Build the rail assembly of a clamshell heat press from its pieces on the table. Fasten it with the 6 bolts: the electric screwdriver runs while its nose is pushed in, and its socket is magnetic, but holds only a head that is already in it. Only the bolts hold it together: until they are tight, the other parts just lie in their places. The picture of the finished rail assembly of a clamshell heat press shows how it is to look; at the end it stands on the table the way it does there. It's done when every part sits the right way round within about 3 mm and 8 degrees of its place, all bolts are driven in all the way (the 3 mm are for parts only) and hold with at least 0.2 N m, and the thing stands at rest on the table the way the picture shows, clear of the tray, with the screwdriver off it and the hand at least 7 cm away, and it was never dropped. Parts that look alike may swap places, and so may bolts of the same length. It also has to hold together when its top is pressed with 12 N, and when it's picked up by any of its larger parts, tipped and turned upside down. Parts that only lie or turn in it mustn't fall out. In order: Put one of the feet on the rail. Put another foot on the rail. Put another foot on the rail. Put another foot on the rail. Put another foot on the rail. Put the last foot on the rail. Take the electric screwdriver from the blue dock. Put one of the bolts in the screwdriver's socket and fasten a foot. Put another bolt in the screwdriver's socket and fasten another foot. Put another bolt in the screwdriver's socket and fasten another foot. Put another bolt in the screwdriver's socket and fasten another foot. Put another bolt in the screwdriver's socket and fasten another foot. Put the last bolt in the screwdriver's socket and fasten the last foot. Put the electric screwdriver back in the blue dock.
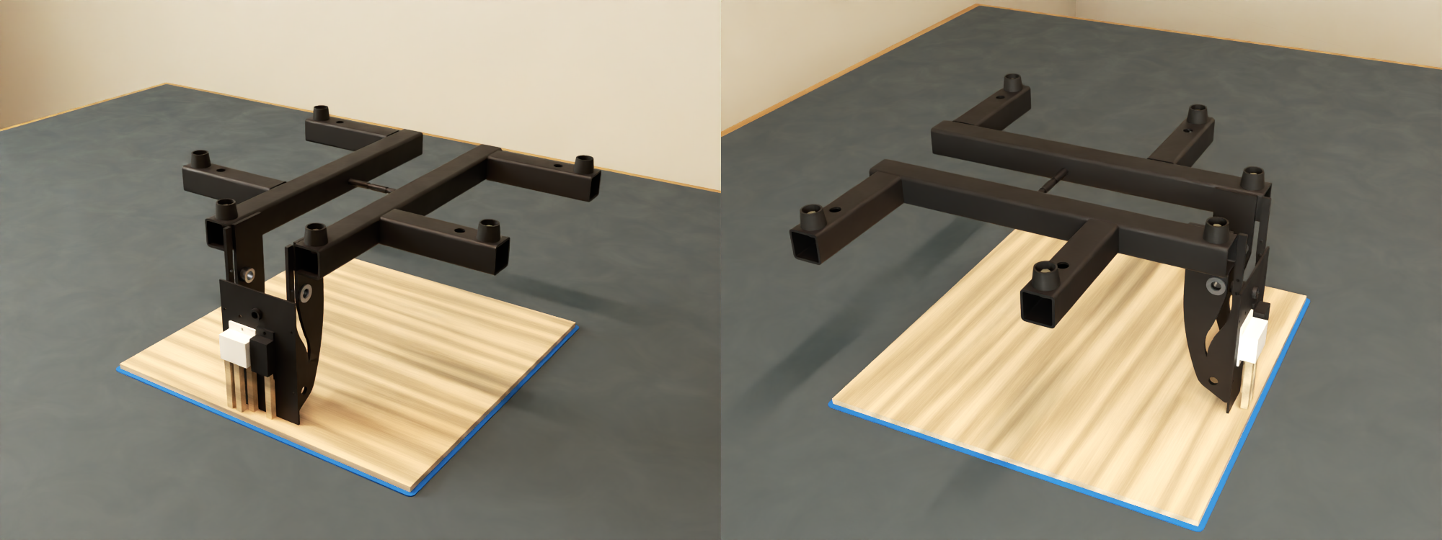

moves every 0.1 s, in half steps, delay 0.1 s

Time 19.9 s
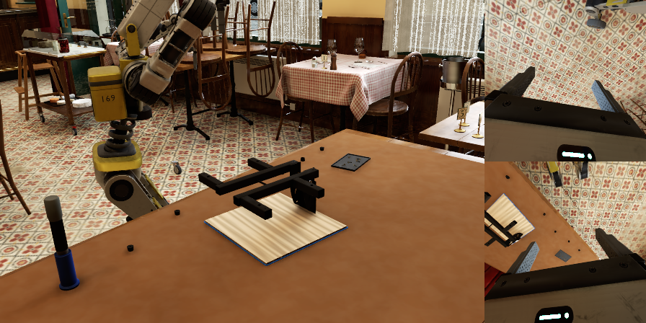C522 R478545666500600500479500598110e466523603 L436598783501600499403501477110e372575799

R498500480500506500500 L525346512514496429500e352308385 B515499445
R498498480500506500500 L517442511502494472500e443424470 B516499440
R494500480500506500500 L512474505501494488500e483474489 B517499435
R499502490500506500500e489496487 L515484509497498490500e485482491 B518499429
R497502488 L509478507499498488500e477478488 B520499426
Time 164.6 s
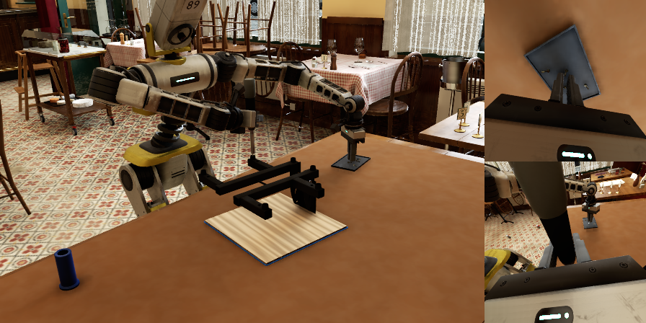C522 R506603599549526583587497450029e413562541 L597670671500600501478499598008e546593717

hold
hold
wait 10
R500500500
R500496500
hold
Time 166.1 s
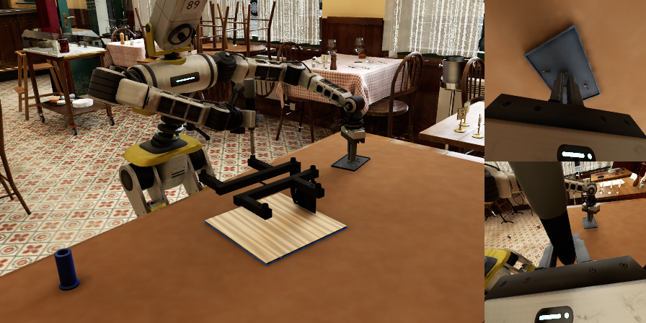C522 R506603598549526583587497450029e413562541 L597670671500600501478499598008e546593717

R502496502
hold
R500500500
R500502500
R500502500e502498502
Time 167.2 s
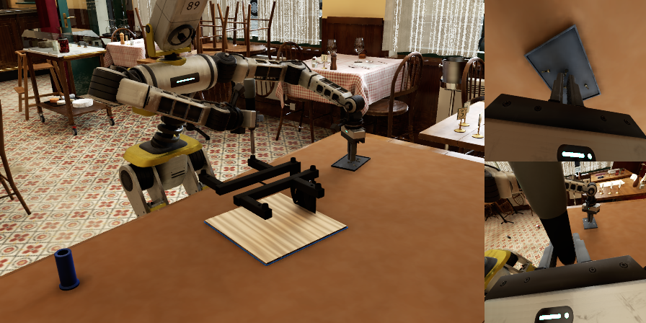C522 R506603599549526583587497450029e413561541 L597670671500600501478499598008e546592717

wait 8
R498502500
R496500500
R498500500
R506500500
R504500500
R494500498
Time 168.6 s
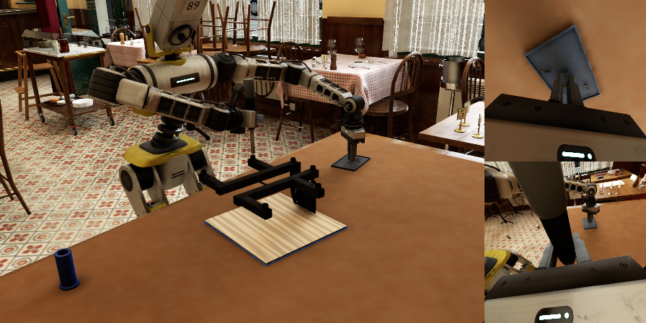C522 R506603599549526583587497450029e413561541 L597670671500600501478499598008e546592717

R496500498
R504500498
hold
R498500498
hold
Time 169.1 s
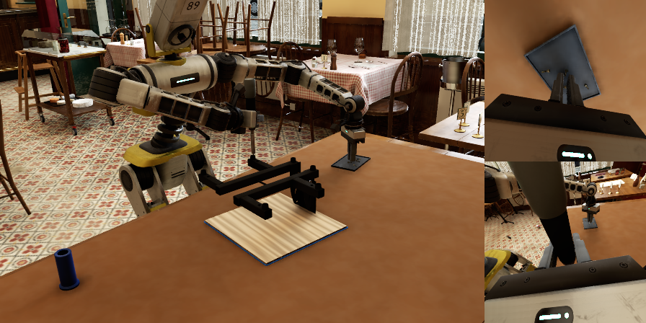C522 R506603598549526583587497450029e413562541 L597670671500600501478499598008e546592717

R498500500
hold
R500502502
R500502502
hold
hold
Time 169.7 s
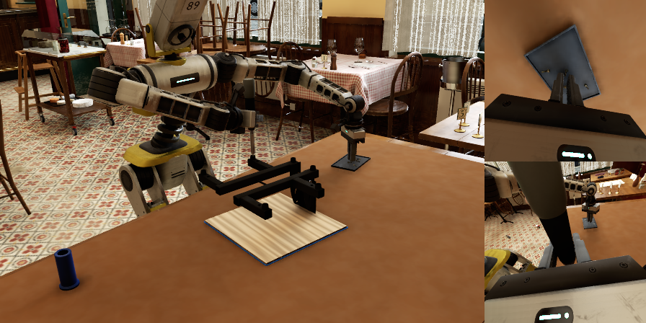C522 R506603598549526583587496450029e413561541 L597670671500600501478499598008e546592717

hold
hold
hold
hold
R500502502502500500500
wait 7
R500500500
R500496500
R502494502
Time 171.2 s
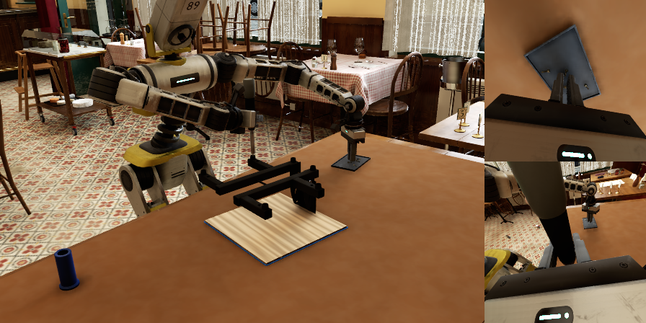C522 R506603598549526583587496450029e413562541 L597670671500600501478499598008e546592717

hold
R500498500
R498502500
hold
R500502500
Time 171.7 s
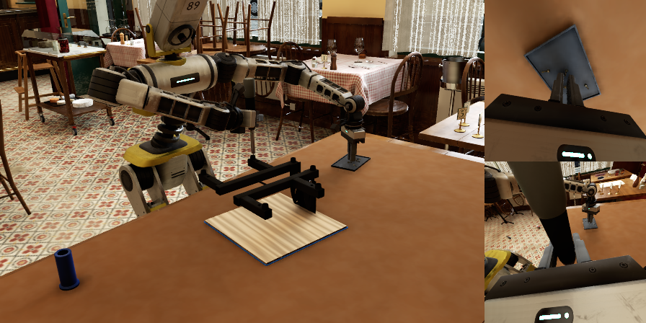C522 R506603599549525583587497450029e413562541 L597670671500600501478499598008e546592717

R500504500
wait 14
R500500500
R500494498
R500488498500500502500e502486504
R502484500
R502484500
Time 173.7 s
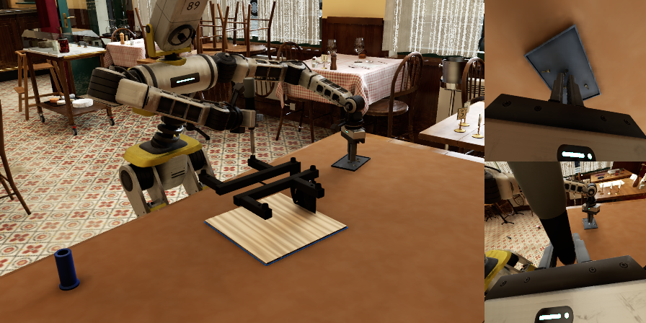C522 R506601598549526583587498450029e413560542 L597670671500600501478499598008e546592717

R500484500
R500488498 L500500500
R500494500
hold
R500498500500500502500
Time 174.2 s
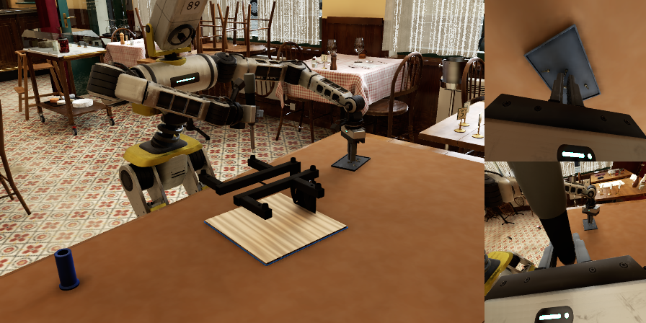C522 R506599598549526583587498450029e412559542 L597670671500600501478499598008e546592717

hold
hold
hold
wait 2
L500496500
L498480498498498502500
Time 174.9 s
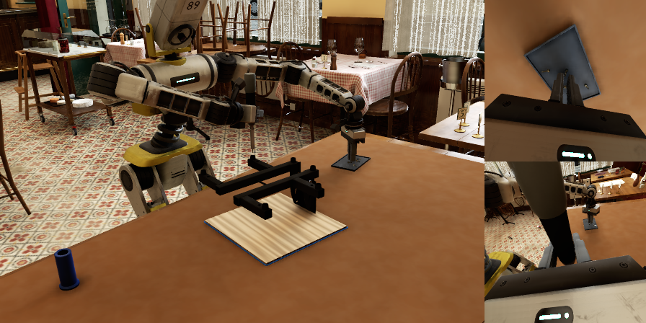C522 R506599598549526583587498450029e413559542 L597670671500600501478499598008e546592717

L491460493496498506500
L470446474491494513500
L446442454487492519500
L429448443486490523500
L423454438484490525500
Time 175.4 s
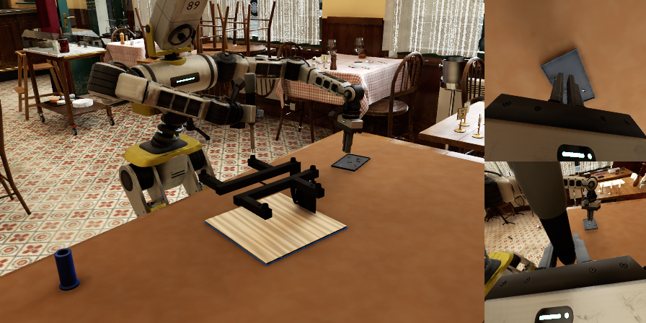C522 R506599598549526583587498450029e413559542 L586656662487599491472505596008e546589719

L419460436484490525500
L417464434486490527500
L416466432486490527500
L416470430486490527500
L416472430488490527500
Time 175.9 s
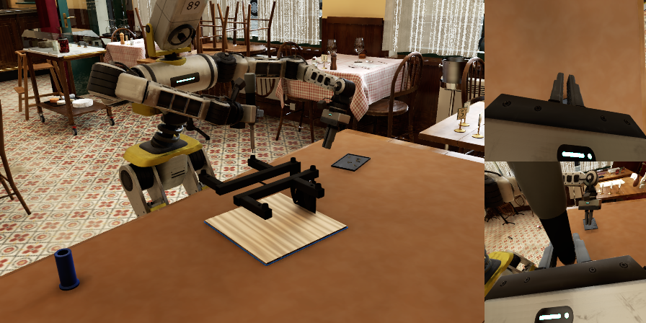C522 R506599598549526583587498450029e413559542 L564646644465591476461509592008e546589719

L416472432488490527500
L417472434486490527500
L419472434488492527500
L418474432488492527500e508508477
L418474432488492527500
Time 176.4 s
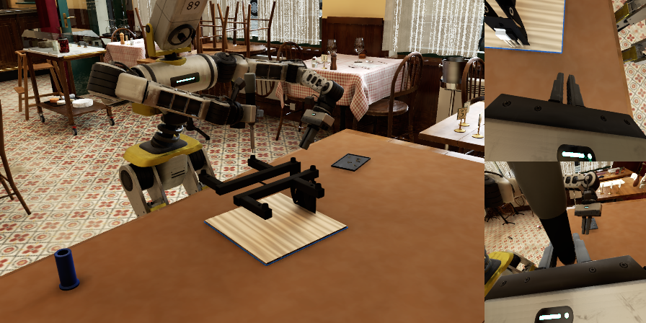C522 R506599598549526583587498450029e412559542 L541639625446576463451508587008e548592714

L421474436488492527500
L423474438490494527500
L431478443492494525500
L440482451492494521500
L451486460493496517500
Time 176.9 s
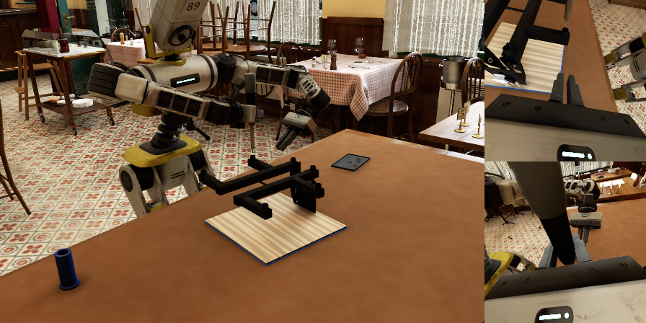C522 R506599598549526583587498450029e412559542 L521632608433558453444502583008e549597706

L459488467495498514500
L470490476497498510500
L479492484496498506500
hold
hold
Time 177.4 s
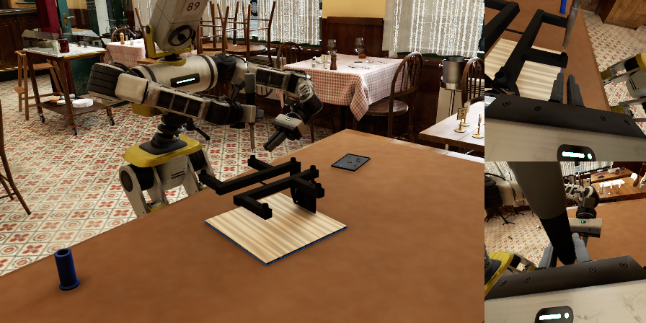C522 R506599598549526583587498450029e412559542 L513630602429551451443500582008e549600702

L500500500500500502500
hold
hold
hold
hold
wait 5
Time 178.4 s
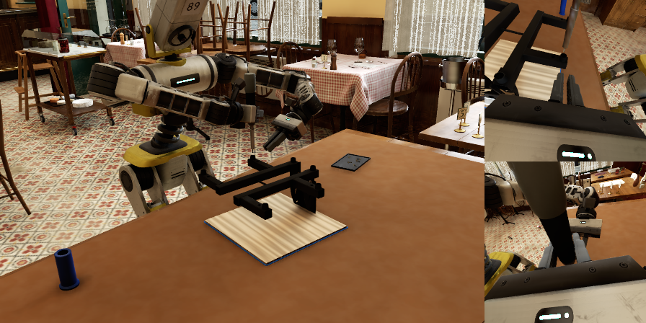C522 R506599598549526583587498450029e412559542 L513630602429550451443500582008e549600702

hold
hold
hold
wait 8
R500500500
R500504500
